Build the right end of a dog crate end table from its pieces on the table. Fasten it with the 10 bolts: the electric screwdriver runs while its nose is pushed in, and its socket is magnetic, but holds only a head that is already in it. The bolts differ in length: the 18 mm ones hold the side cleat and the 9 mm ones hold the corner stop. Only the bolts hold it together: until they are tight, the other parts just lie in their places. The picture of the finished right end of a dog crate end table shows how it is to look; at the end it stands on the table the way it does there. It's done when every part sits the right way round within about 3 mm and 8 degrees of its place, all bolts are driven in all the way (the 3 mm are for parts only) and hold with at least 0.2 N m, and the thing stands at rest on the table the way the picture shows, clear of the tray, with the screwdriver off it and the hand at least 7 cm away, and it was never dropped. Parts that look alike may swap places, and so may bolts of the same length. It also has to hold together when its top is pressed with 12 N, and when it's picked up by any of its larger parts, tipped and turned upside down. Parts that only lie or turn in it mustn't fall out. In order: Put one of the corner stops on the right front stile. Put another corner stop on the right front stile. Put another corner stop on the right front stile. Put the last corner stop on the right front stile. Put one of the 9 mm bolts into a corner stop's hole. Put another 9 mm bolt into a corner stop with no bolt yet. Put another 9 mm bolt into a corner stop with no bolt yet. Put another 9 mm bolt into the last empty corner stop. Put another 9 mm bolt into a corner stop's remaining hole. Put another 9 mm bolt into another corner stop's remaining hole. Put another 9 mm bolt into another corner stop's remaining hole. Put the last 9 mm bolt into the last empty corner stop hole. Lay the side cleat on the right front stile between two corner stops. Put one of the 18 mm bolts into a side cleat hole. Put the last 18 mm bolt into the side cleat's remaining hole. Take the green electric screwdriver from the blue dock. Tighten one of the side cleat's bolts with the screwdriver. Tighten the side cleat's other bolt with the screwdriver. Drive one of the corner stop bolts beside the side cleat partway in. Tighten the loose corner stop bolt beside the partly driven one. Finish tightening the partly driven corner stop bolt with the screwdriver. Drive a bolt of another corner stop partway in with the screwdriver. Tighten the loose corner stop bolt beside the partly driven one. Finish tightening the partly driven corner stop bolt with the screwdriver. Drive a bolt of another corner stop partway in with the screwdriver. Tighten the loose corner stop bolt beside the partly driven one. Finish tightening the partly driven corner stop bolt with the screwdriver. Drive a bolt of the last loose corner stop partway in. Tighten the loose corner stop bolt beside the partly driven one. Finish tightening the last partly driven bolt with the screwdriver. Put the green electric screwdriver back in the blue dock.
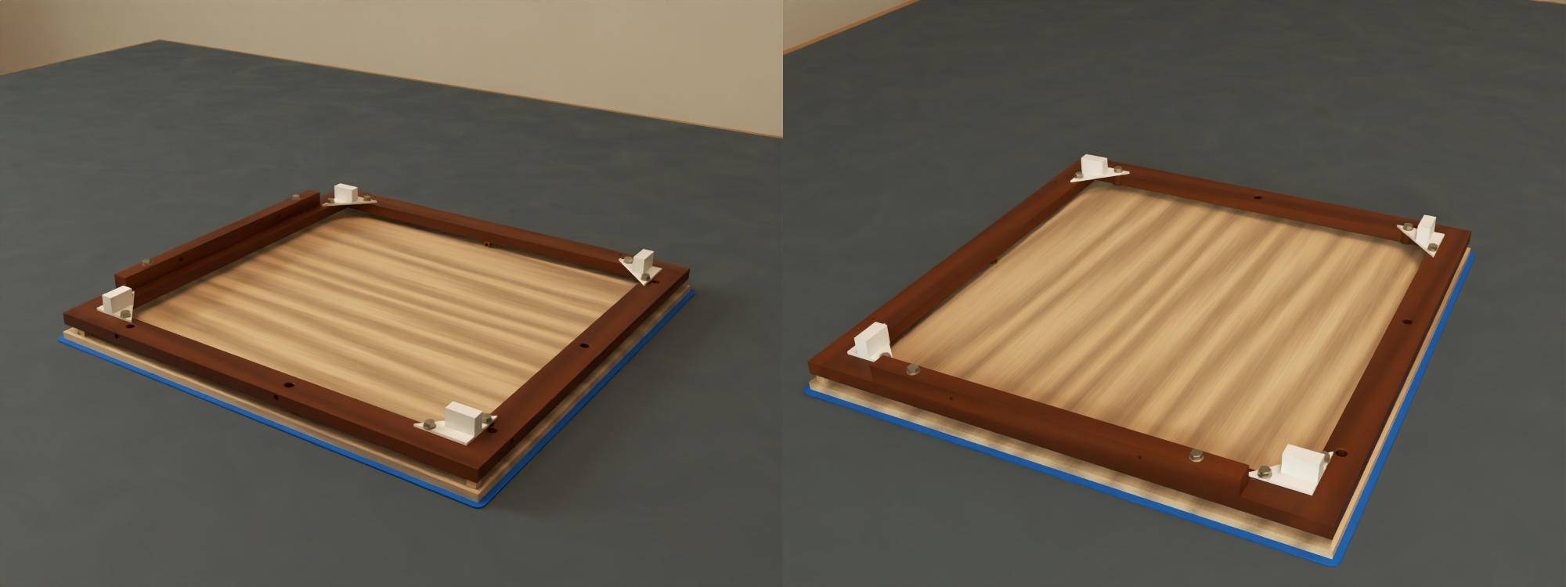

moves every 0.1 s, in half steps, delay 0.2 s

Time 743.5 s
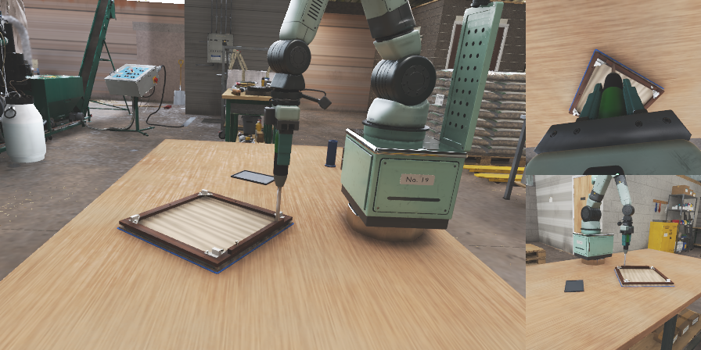C517 R519551455500600500512500401035e551419471

hold
hold
hold
hold
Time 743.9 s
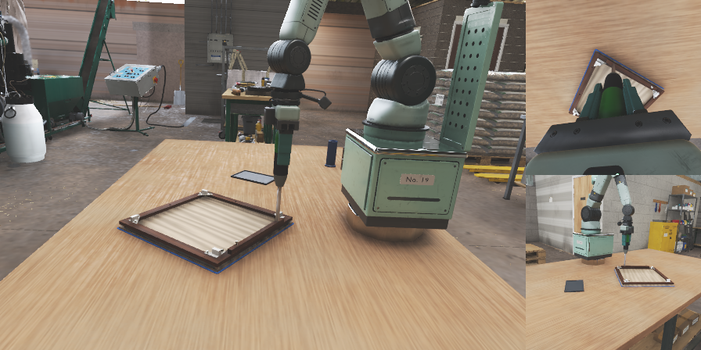C517 R519551455500600500512500401035e551419471

hold
hold
hold
hold
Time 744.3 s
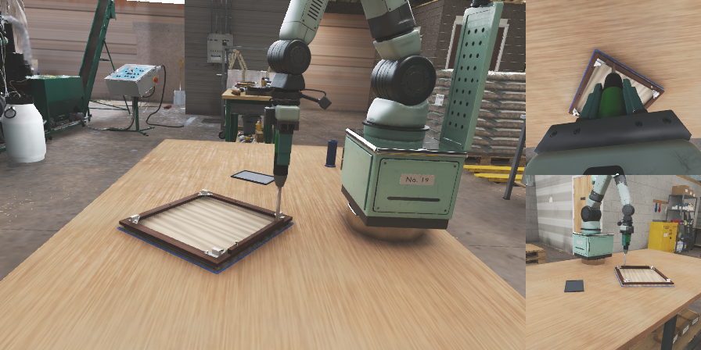C517 R519551455500600500512500401035e551419471

R500498500
R500488500
R497480494
R489472485
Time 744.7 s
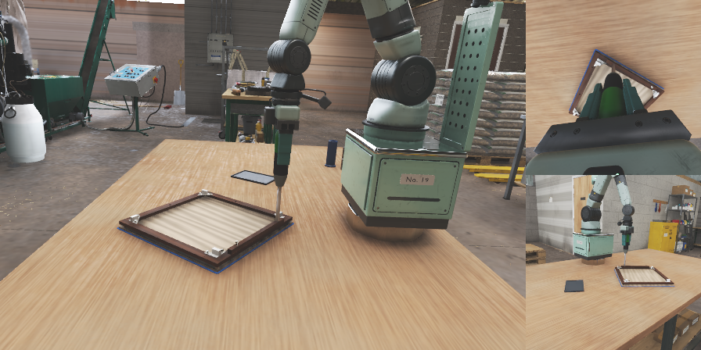C517 R519550455500600500512500401035e551418471

R473478465
R454488439
R443494422e461522473
R438494416
